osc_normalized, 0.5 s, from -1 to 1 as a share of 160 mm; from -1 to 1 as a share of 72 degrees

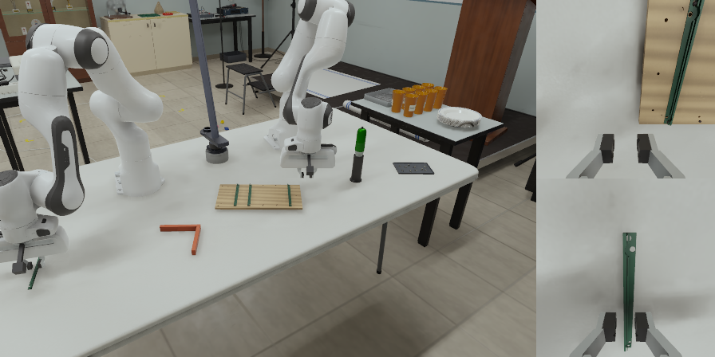R 355 -759 24, 0 -1 -100, -30 -95 1, 18. L 440 152 77, 0 -1 -100, -55 -83 0, 22. Camera 1429 -676 786, -73 48 -49, 55 83 0

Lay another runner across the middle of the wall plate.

[0.002, 0.000, -0.052, 0.000, 0.000, 0.000, 0.56, 0.000, 0.000, 0.000, 0.000, 0.000, 0.000, 0.46]
